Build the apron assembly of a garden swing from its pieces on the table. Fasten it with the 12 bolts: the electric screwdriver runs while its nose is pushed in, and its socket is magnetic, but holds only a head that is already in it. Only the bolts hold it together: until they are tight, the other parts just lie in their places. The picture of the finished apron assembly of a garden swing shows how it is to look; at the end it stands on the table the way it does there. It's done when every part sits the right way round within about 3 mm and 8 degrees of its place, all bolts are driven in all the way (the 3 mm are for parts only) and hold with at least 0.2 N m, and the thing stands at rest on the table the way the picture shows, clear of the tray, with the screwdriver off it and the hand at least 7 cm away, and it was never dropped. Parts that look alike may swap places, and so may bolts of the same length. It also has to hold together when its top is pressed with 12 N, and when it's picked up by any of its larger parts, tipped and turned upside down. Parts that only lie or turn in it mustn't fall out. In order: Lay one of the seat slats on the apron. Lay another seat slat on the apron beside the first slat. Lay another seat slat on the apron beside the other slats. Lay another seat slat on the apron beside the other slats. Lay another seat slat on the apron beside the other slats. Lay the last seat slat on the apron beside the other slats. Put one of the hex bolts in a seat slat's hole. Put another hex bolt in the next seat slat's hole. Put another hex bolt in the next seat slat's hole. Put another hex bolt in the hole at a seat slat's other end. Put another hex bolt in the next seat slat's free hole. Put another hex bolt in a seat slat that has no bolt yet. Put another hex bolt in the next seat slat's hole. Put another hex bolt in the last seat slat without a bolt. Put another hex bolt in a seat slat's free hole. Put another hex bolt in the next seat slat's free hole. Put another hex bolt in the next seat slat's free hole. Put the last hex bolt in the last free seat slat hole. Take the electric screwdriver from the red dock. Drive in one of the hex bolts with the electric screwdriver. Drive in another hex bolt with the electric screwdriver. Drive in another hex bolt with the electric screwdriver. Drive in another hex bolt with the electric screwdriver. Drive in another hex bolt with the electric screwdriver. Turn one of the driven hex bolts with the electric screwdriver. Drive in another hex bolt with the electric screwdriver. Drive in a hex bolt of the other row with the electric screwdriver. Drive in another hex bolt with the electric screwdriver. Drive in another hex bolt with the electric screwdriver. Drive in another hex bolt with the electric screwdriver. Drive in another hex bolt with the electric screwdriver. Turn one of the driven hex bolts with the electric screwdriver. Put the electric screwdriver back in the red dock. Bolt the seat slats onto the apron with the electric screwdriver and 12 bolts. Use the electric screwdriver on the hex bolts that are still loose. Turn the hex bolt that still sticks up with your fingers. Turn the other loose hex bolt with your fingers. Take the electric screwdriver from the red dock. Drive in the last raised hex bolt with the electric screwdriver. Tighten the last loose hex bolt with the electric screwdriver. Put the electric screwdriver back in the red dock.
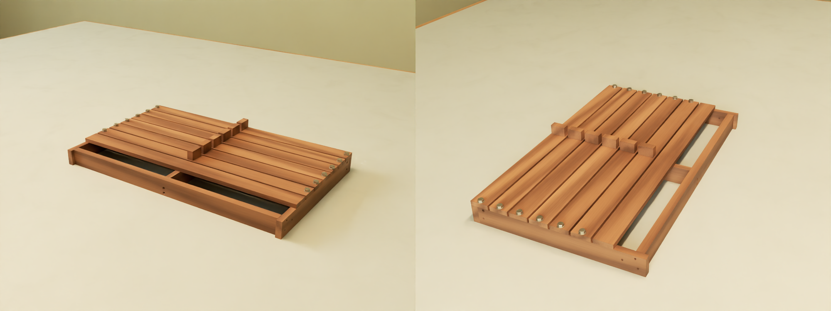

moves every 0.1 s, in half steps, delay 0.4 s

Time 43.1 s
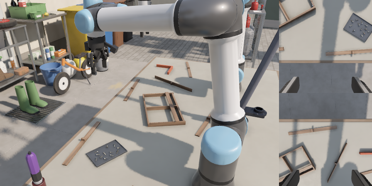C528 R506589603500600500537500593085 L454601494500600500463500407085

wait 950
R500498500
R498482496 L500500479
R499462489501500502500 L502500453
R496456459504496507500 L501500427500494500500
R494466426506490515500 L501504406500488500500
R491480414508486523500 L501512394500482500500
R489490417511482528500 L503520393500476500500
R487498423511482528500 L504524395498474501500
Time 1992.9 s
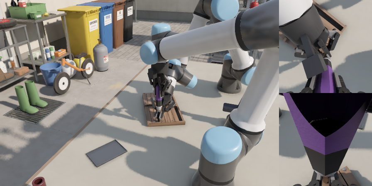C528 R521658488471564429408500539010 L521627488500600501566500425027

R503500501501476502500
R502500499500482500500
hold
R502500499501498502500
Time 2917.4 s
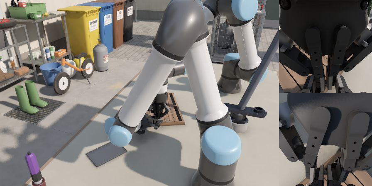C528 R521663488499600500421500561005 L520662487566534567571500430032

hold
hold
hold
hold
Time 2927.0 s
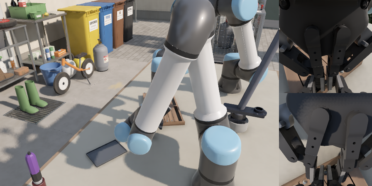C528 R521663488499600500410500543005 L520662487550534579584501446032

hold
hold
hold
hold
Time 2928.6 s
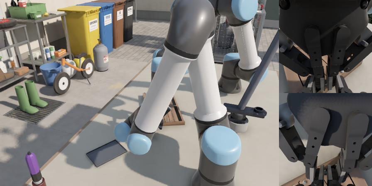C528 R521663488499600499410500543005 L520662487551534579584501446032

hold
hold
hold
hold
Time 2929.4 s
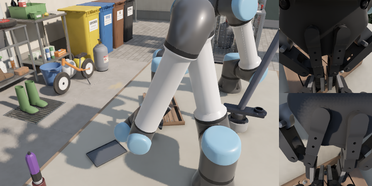C528 R521663488499600499410500543005 L520662487551534579584501446032

hold
hold
hold
hold
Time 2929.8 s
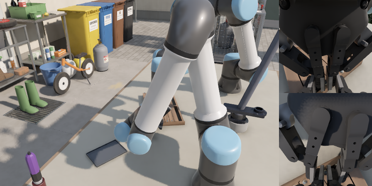C528 R521663488499600499410500543005 L520662487551534579584501446032

hold
hold
hold
hold
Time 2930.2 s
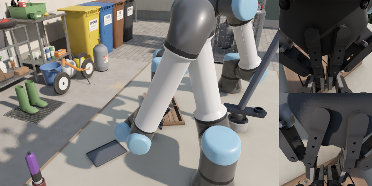C528 R521663488499600499410500543005 L520662487551534579584501446032

hold
hold
hold
hold
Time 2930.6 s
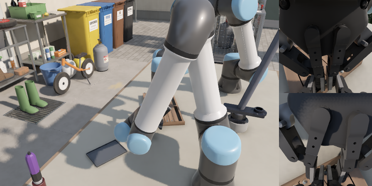C528 R521663488499600499410500543005 L520662487551534579584501446032

hold
hold
hold
hold
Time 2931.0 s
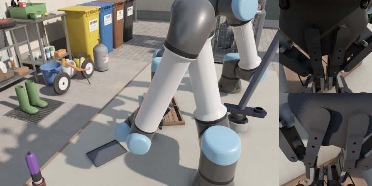C528 R521663488499600499410500543005 L520662487551534579584501446032

hold
hold
L500500500499502498522
hold
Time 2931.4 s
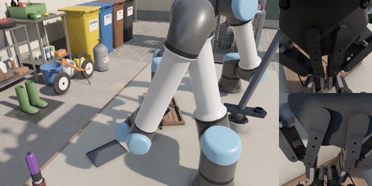C528 R521663488499600499410500543005 L520662487551534579584501446032

L496500502
hold
hold
hold
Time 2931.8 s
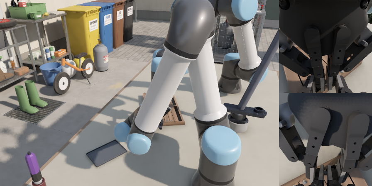C528 R521663488499600499410499543005 L521662487551534579584500445051

L498500496
L495500491
L491498484
L487498480
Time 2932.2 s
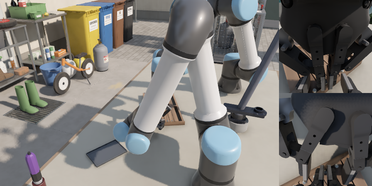C528 R521663488499600500409499542005 L520662487552534579584499445054

L484498479
L486498478
L488498482
hold
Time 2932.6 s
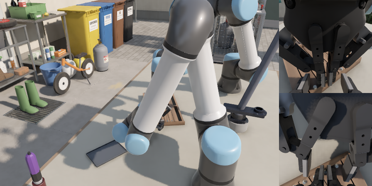C528 R521663488499600500409499542005 L518662485552534579584500445054

L499500498
hold
hold
hold
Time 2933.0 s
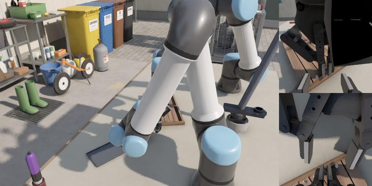C528 R521663488499600500409499542005 L515661480551534579584500445054

hold
hold
hold
hold
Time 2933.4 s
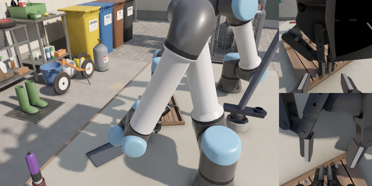C528 R521663488499600500409499542005 L515661480552534579584500445054

hold
hold
hold
hold
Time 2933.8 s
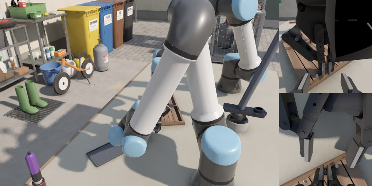C528 R521663488499600500409499542005 L516661480552534579584500445054

R503540505502496499500
R503540505502494499500
R503538505501490497500
R503540505502488499500
R503540505502488499500
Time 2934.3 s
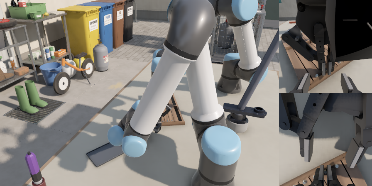C528 R521663488499600500409499541005 L516661480552534579584500445054

R503540505502488499500
hold
hold
hold
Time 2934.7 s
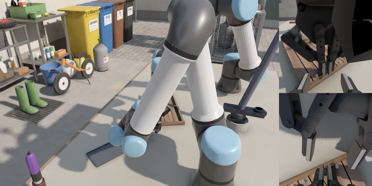C528 R521663488499600500407500536005 L516661480552534579584500445054

hold
hold
hold
hold
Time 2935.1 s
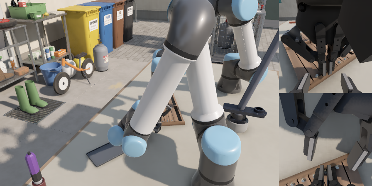C528 R521663488499600500406499533005 L516661480552534579584500445054

hold
hold
hold
hold
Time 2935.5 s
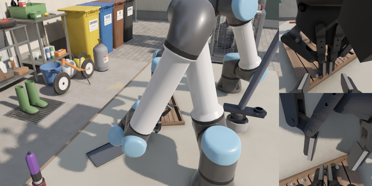C528 R521663488499600500406499533005 L516661480552534579584500445054

hold
hold
hold
hold
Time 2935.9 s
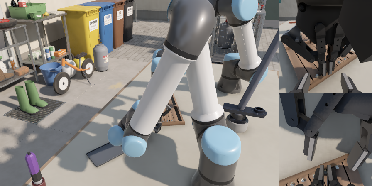C528 R521663488499600500406499533005 L516661480552534579584500445054

hold
hold
R503540505499498498500
R503538505499494498500
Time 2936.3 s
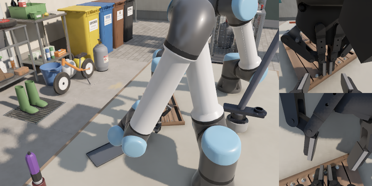C528 R521663488499600500406499533005 L516661480552534579584500445054

R503540505502490499500
R503540505502488499500
R503540505502488499500
R503540505502488499500
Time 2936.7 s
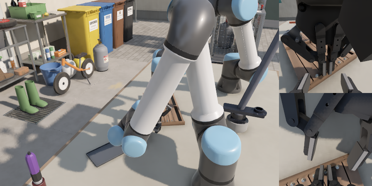C528 R521663488499600499405500532005 L516661480552534579584500445054

R504538507502490499500
R504540507500492500500
hold
hold
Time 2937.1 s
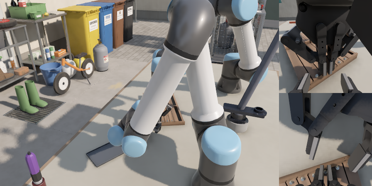C528 R521663488499600500403499525005 L516661480552534579584500445054

hold
hold
hold
hold
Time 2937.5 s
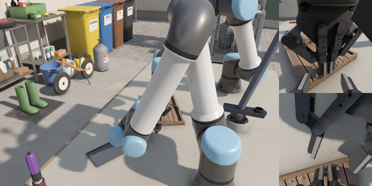C528 R521663488499600499402499522005 L516661480552534579584500445054

hold
hold
hold
hold
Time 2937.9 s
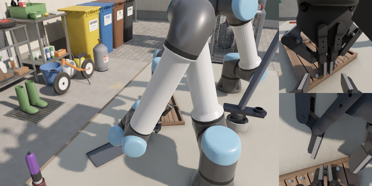C528 R521663488499600499402499522005 L516661480552534579584500445054

hold
hold
hold
hold
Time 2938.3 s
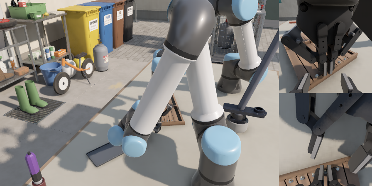C528 R521663488499600499402499522005 L516661480552534579584500445054

hold
R503540505504496498500
R503540505504492498500
R503540505502488499500
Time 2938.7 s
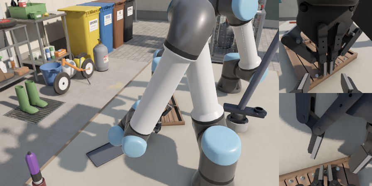C528 R521663488499600499402499522005 L516661480552534579584500445054

R504540507502488499500
R504540507502488499500
R502540508502490499500
hold
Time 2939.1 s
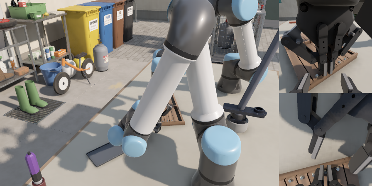C528 R521663487499600500402499518005 L516661480552534579584500445054

hold
hold
hold
R502540508502498499500
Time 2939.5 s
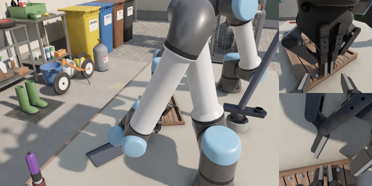C528 R521663487499600499401499513005 L516661480552534579584500445054

hold
hold
hold
hold
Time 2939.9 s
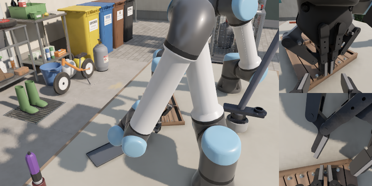C528 R521663487499600499401499512005 L516661480552534579584500445054

hold
hold
hold
hold
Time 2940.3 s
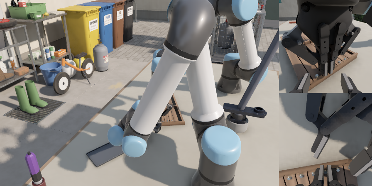C528 R521663487499600499401499512005 L516661480552534579584500445054

hold
hold
hold
hold
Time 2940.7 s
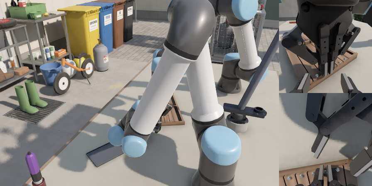C528 R521663487499600499401499512005 L516661480552534579584500445054

hold
hold
hold
hold
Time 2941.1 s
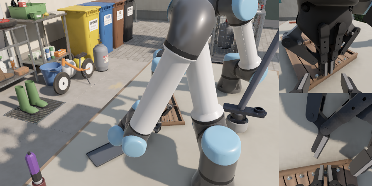C528 R521663487499600499401499512005 L516661480552534579584500445054

hold
hold
hold
hold
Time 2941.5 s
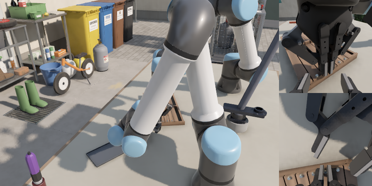C528 R521663487499600499401499512005 L516661480552534579584500445054

hold
hold
hold
hold
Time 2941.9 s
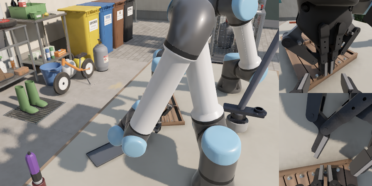C528 R521663487499600499401499512005 L516661480552534579584500445054

hold
hold
hold
hold
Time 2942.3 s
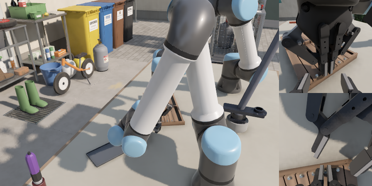C528 R521663487499600499401499512005 L516661480552534579584500445054

hold
hold
hold
hold
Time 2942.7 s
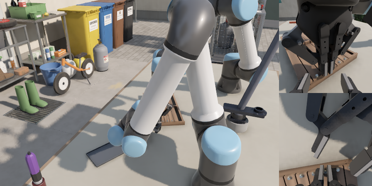C528 R521663487499600499401499512005 L516661480552534579584500445054

hold
hold
hold
hold
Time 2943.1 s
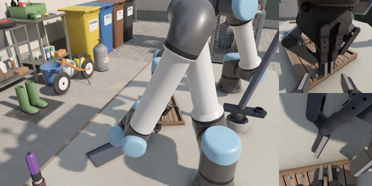C528 R521663487499600499401499512005 L516661480552534579584500445054

hold
hold
hold
hold
